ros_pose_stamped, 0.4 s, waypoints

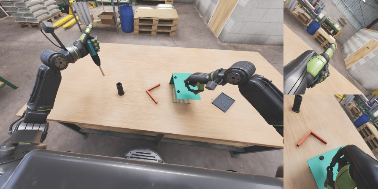R 459 -224 931, -1 0 -100, 80 60 -1, 3, tips 17 34 106, 19 60 107, 7 45 63, -10 43 56, -22 42 51. L 568 240 1122, 46 -88 -12, -88 -47 2, 0, tips 65 -96 80, 22 -36 65, 5 -34 70, -11 -34 72, -28 -40 76. Base. Head 6 54. Camera 95 7 1358, 58 6 -81, 10 -100 0
right_pose: {position: {x: 0.4590, y: -0.2239, z: 0.9311}, orientation: {x: -0.446, y: -0.895, z: 0.002, w: 0.005}}
right_gripper: {position: 0.0032}
right_thumb: {thumb_x: 0.0175, thumb_y: 0.0343, thumb_z: 0.1060}
right_index: {index_x: 0.0185, index_y: 0.0601, index_z: 0.1068}
right_middle: {middle_x: 0.0065, middle_y: 0.0449, middle_z: 0.0628}
right_ring: {ring_x: -0.0104, ring_y: 0.0433, ring_z: 0.0556}
right_little: {little_x: -0.0218, little_y: 0.0416, little_z: 0.0506}
left_pose: {position: {x: 0.5679, y: 0.2399, z: 1.1222}, orientation: {x: 0.646, y: -0.380, z: 0.563, w: 0.348}}
left_gripper: {position: 0.0000}
left_thumb: {thumb_x: 0.0647, thumb_y: -0.0957, thumb_z: 0.0795}
left_index: {index_x: 0.0223, index_y: -0.0355, index_z: 0.0648}
left_middle: {middle_x: 0.0052, middle_y: -0.0343, middle_z: 0.0699}
left_ring: {ring_x: -0.0110, ring_y: -0.0343, ring_z: 0.0721}
left_little: {little_x: -0.0278, little_y: -0.0399, little_z: 0.0763}
base: {forward: 0.0000, left: 0.0000, turn_left: 0.000}
head: {pan: 0.099, tilt: 0.941}

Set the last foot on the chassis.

right_pose: {position: {x: 0.5900, y: -0.2784, z: 0.9248}, orientation: {x: -0.332, y: -0.943, z: 0.000, w: 0.003}}
right_gripper: {position: 0.0000}
right_thumb: {thumb_x: 0.0179, thumb_y: 0.0394, thumb_z: 0.1037}
right_index: {index_x: 0.0194, index_y: 0.0552, index_z: 0.1044}
right_middle: {middle_x: 0.0066, middle_y: 0.0446, middle_z: 0.0629}
right_ring: {ring_x: -0.0106, ring_y: 0.0436, ring_z: 0.0554}
right_little: {little_x: -0.0214, little_y: 0.0416, little_z: 0.0506}
left_pose: {position: {x: 0.5676, y: 0.2401, z: 1.1228}, orientation: {x: 0.648, y: -0.382, z: 0.560, w: 0.347}}
left_thumb: {thumb_x: 0.0646, thumb_y: -0.0958, thumb_z: 0.0795}
left_index: {index_x: 0.0224, index_y: -0.0367, index_z: 0.0615}
left_middle: {middle_x: 0.0053, middle_y: -0.0364, middle_z: 0.0633}
left_ring: {ring_x: -0.0113, ring_y: -0.0354, ring_z: 0.0673}
left_little: {little_x: -0.0279, little_y: -0.0397, little_z: 0.0740}
base: {forward: -0.0001, left: -0.0002, turn_left: 0.000}
